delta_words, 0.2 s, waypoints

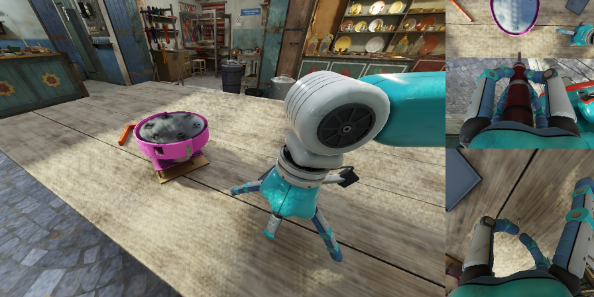R 98 274 141, -3 100 -2, -61 -3 -79, 6, tips 0 -11 110, 93 0 111, 0 9 109, -94 0 111. L -179 -97 233, -1 100 -1, 95 1 32, 23, tips 0 18 122, 20 0 123, 0 -18 122, -16 0 123. Base. Head 7 37. Camera 315, 0 60 80, 100 0 0

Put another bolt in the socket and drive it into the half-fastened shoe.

R left 6 near 2 tipaway 1 ccw 24 tipright 1 close 6t500503497i495500504m500495497r505500504 L up 1 close 15t502477486i464503474m510531478r528503482 B500500500 E499500
